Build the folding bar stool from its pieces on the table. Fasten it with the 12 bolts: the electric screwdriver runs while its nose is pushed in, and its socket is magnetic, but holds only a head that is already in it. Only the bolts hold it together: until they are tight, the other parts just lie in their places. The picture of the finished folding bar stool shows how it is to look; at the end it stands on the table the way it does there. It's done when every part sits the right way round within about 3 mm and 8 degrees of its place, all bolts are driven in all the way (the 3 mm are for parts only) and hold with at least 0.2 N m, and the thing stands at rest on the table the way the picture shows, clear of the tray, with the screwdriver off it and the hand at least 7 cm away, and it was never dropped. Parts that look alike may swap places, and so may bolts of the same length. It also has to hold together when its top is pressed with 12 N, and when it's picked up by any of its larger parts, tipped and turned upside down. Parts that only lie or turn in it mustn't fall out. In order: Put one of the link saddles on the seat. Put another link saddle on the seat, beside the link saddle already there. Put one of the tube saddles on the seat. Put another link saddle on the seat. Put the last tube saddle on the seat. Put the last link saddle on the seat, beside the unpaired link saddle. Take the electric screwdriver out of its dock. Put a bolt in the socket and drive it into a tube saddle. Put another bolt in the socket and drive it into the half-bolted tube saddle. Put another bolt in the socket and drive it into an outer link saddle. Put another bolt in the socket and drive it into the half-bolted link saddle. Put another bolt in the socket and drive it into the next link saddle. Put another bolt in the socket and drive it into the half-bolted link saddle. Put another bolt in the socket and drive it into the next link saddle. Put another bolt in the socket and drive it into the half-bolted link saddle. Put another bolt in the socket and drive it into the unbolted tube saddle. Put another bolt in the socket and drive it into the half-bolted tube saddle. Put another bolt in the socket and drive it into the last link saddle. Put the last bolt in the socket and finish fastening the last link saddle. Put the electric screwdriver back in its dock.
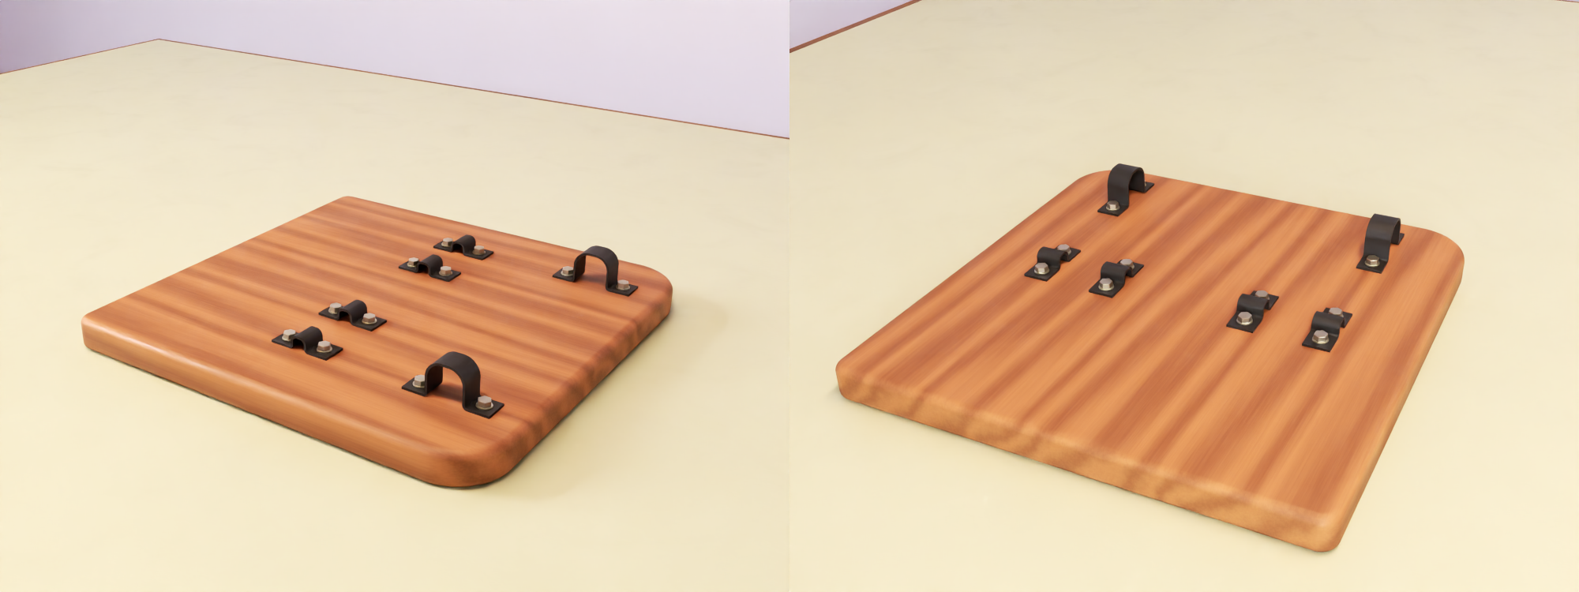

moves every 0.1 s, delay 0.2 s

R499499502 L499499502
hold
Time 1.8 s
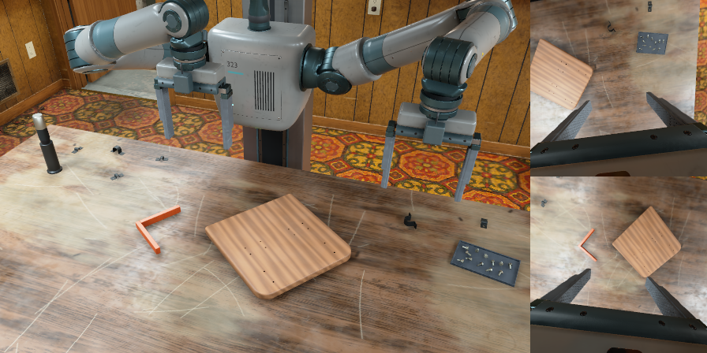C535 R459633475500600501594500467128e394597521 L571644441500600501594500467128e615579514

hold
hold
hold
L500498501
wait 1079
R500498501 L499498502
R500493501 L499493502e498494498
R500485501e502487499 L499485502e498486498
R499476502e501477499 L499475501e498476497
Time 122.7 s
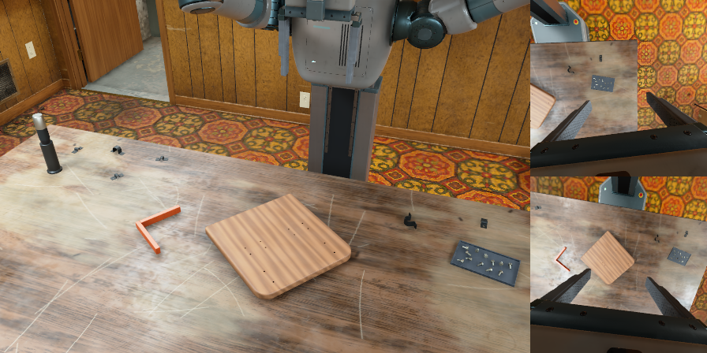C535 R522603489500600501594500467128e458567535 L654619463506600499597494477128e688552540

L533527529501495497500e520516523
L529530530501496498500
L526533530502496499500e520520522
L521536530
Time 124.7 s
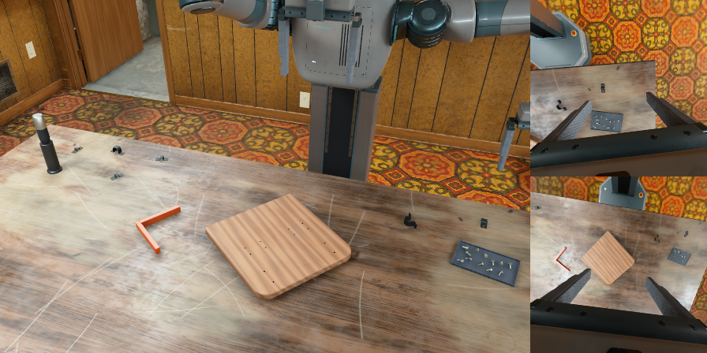C535 R522604489500600501594500467128e458567535 L659672497503600503596497472128e711591560

L476513509499507502500
L478510507499506502500
L481509506499505502500e499514491
L484507506499504501500
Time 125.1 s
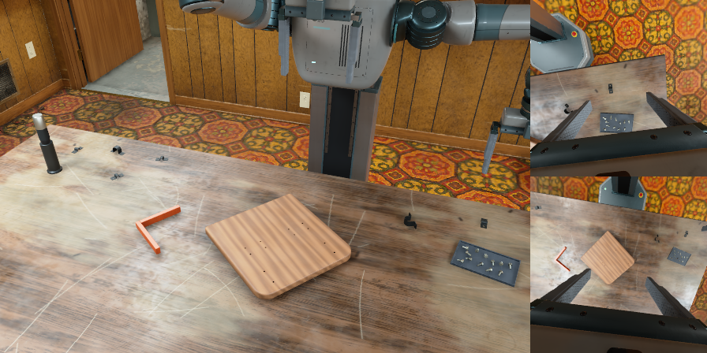C535 R522603489500600501594500467128e458567536 L651677500502600502594499465128e711596558

L487505505499503501500
L490503505499503501500
L493501503
L496500502
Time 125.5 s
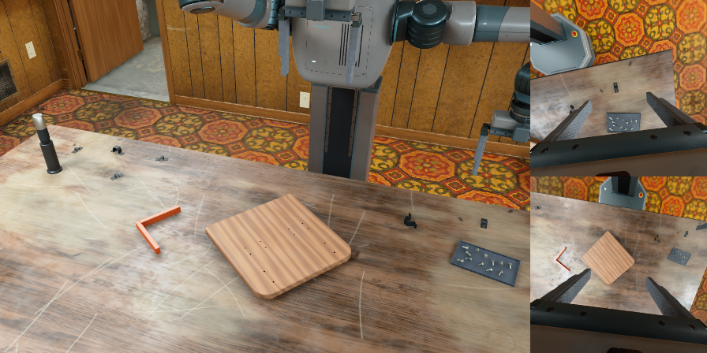C535 R522603489500600501594500467128e458567535 L646679501500600501592500461128e711600555

hold
hold
hold
hold
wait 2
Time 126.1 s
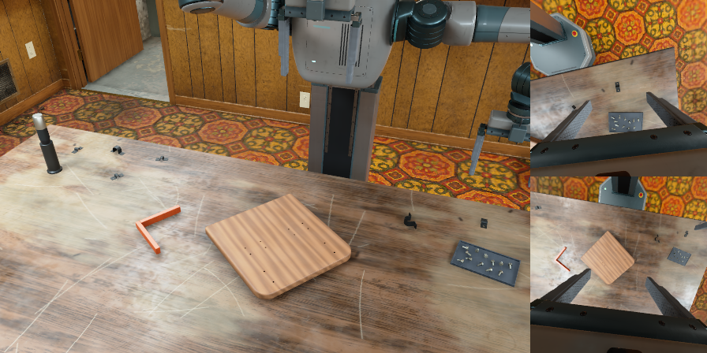C535 R522603489500600501594500467128e458567535 L645680502500600500592500460128e711600555

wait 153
L499499501500500500491
R494504507500501500500e492497505 L499505501
R485512515500503500500e479491513 L499513501500500500464
R473522524500506500500e463484524 L498527501
R462530532500509500497e450489530 L497540501500500499460
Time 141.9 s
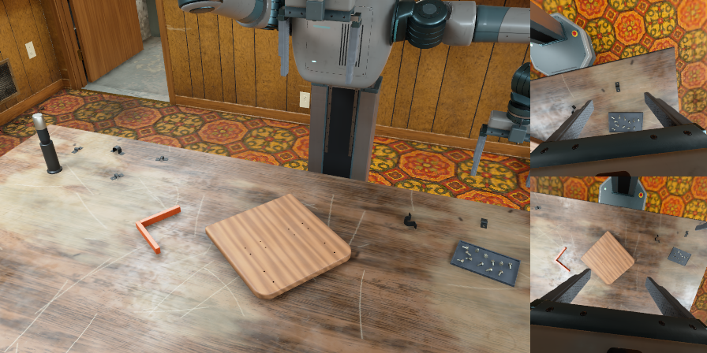C535 R522604489500600501594500466128e458567536 L645681502500600500592500460104e711600555

R455535538500512499500 L496548502500500499465
R452539541500514499488 L496551503500499499477
R451541542500515499500 L497547503
R451542543501515500490e445521534 L498541503
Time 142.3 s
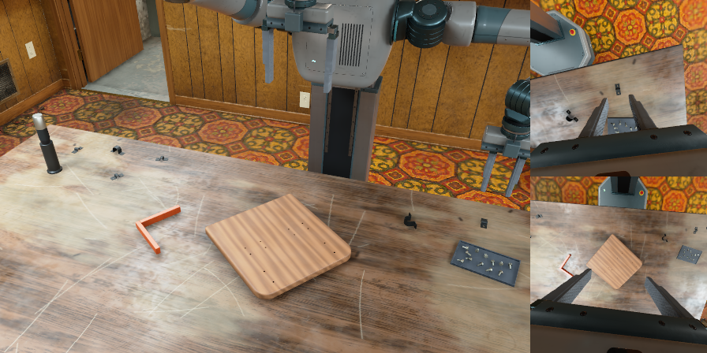C535 R511613498500600500591500458115e444563544 L645692502500600501592500460034e710602552

R451542544501515500500 L499532502
R451542544501515500491 L499523502
R451541545501515500500 L499514501
R451541545501515500490
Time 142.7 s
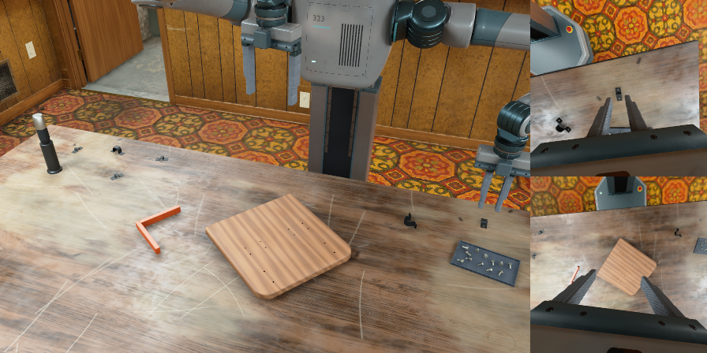C535 R497626511500600500583500444096e427569554 L644705502501600501592500461030e708607548

R451541544501515500500e455526546
R452542542500515500490 L500500501
R451542542500515500500
R451542543500515500490
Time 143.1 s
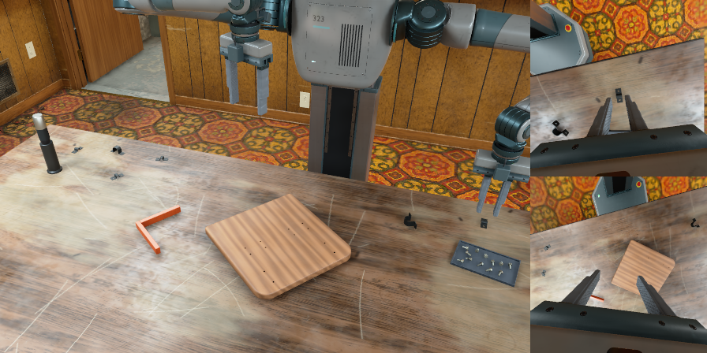C535 R482639524500600500573500432076e412577567 L644708502501600501592500461030e708608547

R451542544501515500500e464529559
R451543544501515500490
R452543543501515500500
R452543542500515500490
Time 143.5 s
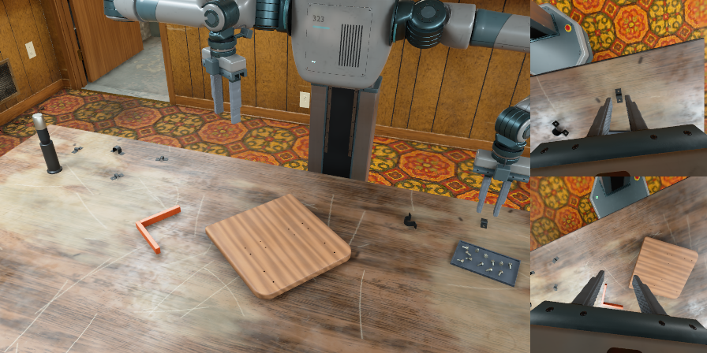C535 R468652536500600500561500421056e400586584 L644708502501600501592500461030e708608548

R451543542500515500500
R450543543500514500490e482527572
R449542544500515501500 Le499500499
R449541546500515501494e492521578
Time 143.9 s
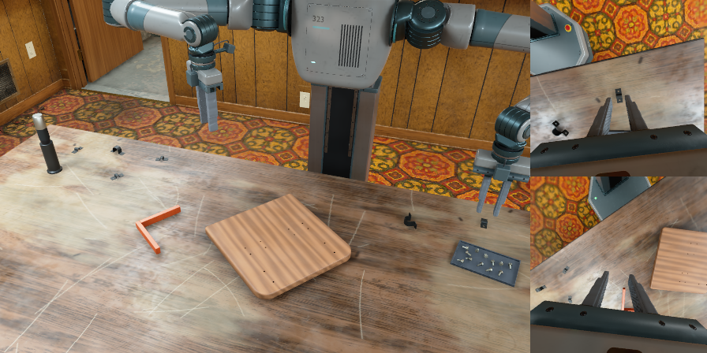C535 R455663547501600500550500413046e392596604 L644708502501600501592500461030e708608548

R450542547500515501500
R452542547500515500500
R453542546500515500500
R453542545500515501500
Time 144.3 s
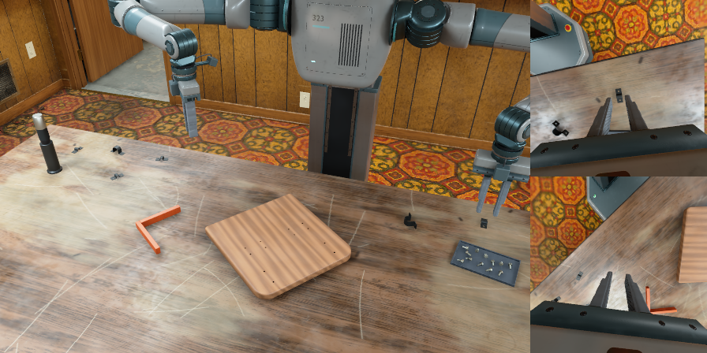C535 R438678562501600500534500406030e388603628 L644708502501600501592500461030e708608547

R453542544500515501500
R452541543500515501500
R455540540500515501500
R460539536500515501500
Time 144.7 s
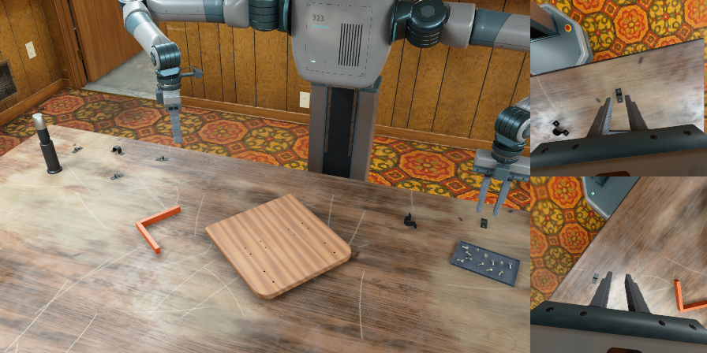C535 R424691575501600500519500402030e391607650 L644708502501600501592500461030e708608547

R468535529500513501500
R475530523500512500500
R483522515500509500500
R489515510
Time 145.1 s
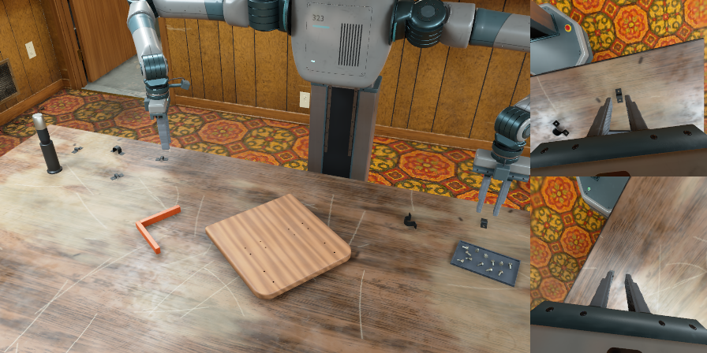C535 R413703586500600500504500400030e394608663 L644708502501600501592499461030e708608547

R494508505
hold
hold
hold
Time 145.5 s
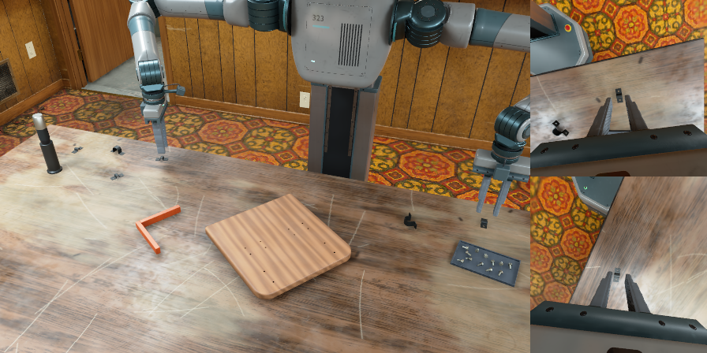C535 R409708589501600500498500400030e395608666 L644708502501600501592499461030e708608547

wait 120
R500500501 L500500501
R498506502 L500506500
R496515503 L501515500
R494521503 L501521499
R494523503 L502524500
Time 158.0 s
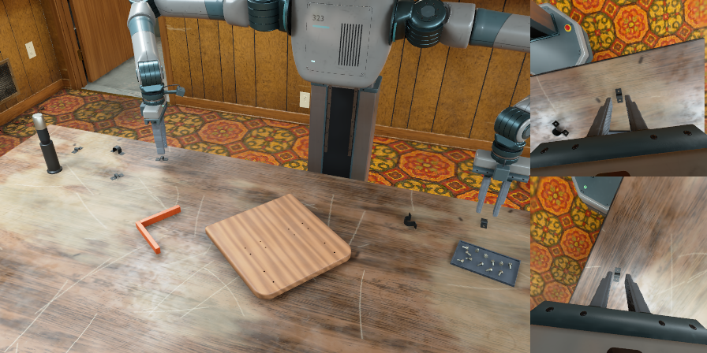C535 R409708589501600500498500400030e395608666 L644708502501600501592499461030e708608547

R495520502 L501521500
R497516502 L501517500
hold
R500505501 L500505501
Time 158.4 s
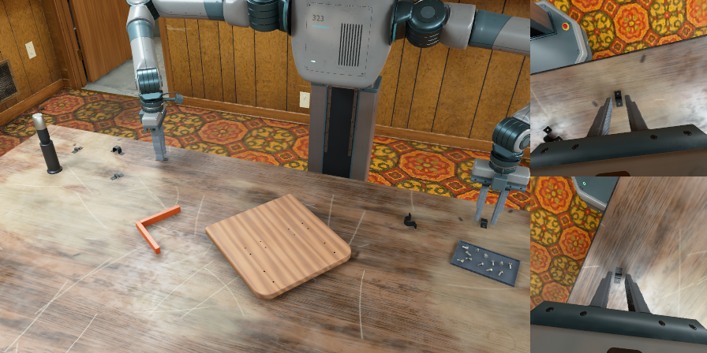C535 R407715589501600500498500400030e395608664 L644715502501600501592500461030e707611545

hold
hold
hold
R500499501500501500470 L500500501500500500470
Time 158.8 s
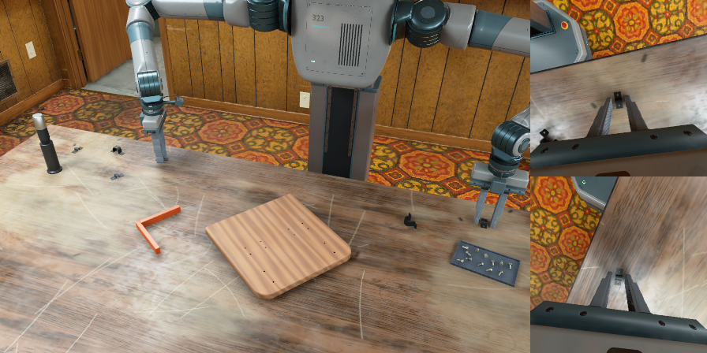C535 R407717590501600500498500400030e394609663 L644717502501600501592499461030e706612545

hold
hold
hold
hold
